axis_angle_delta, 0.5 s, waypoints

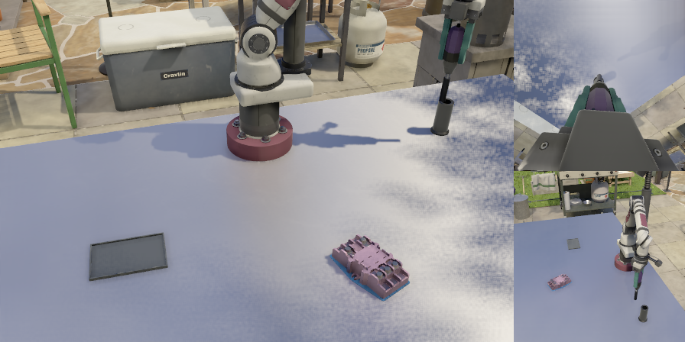R 118 435 237, 2 -1 -100, -76 -65 -1, 34. Camera 1089 -298 744, -78 21 -59, 27 96 -1

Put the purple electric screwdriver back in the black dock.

position: -3.5 4.1 -0.8; rotation: 0.21 0.38 0.90 0.8; gripper: 2.4
